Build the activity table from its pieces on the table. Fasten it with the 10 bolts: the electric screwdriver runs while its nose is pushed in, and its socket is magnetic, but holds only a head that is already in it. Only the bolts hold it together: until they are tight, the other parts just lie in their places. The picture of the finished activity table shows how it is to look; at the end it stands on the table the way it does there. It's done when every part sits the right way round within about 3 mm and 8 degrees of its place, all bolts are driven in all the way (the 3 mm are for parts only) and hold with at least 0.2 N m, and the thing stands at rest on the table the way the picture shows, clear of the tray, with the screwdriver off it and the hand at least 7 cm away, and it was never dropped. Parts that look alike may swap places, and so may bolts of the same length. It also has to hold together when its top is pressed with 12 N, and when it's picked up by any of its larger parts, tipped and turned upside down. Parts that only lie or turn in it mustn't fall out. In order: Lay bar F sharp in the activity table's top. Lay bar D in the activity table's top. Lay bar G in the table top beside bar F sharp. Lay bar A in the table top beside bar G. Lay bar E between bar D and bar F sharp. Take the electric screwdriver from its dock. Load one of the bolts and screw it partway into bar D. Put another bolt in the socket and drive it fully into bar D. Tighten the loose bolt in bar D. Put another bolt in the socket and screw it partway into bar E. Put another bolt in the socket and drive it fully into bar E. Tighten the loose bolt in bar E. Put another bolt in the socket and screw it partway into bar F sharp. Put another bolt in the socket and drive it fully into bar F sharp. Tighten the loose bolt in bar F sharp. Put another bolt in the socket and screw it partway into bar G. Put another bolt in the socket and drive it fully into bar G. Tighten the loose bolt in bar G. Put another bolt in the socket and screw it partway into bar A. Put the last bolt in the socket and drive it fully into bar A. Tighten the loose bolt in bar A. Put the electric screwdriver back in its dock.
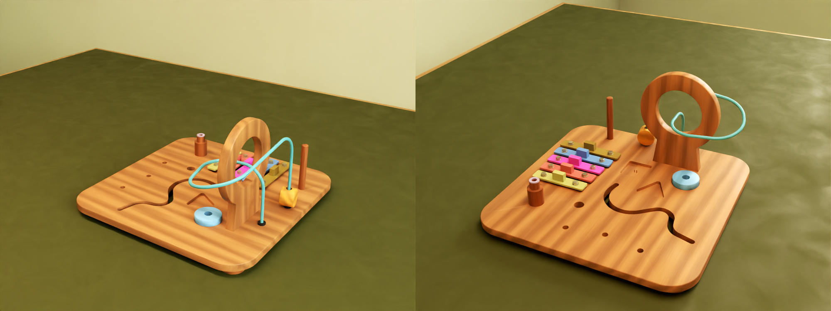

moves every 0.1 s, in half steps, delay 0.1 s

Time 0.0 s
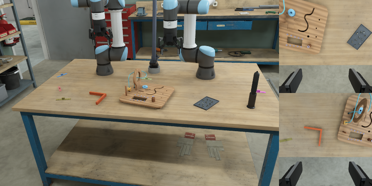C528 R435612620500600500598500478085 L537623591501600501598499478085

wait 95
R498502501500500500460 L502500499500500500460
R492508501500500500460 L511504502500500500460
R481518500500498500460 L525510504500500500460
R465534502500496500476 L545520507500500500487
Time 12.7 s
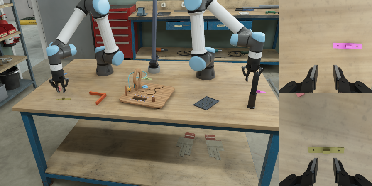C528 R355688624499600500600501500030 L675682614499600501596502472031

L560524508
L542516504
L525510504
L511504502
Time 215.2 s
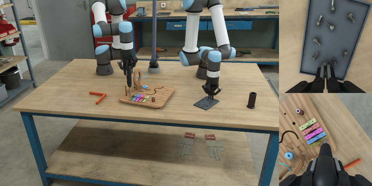C528 R474652601499600502418500443031 L605701596500600501418500557003

hold
R500502500
R498502501
hold
hold
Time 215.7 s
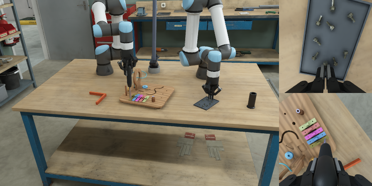C528 R474652602499600501418500443031 L605701596500600501418500557003

hold
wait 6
R501502497
hold
R501502497
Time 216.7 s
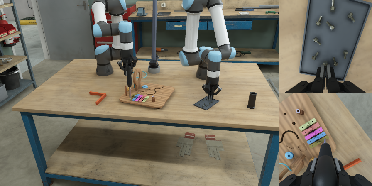C528 R474652601499600502418500443031 L605701596500600501418500557003

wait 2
R500502500
R499502503
hold
R501502502
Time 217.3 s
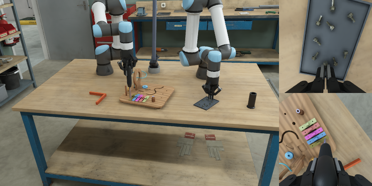C528 R474653602499600501418500443031 L605701596500600501418500557003

hold
hold
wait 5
R501500502
R501500504
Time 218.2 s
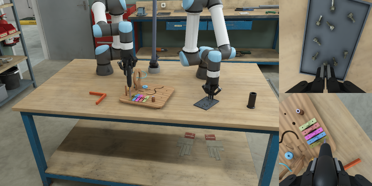C528 R474652602499600501418500443031 L605701596500600501418500557003

R503500503
hold
hold
R499502498
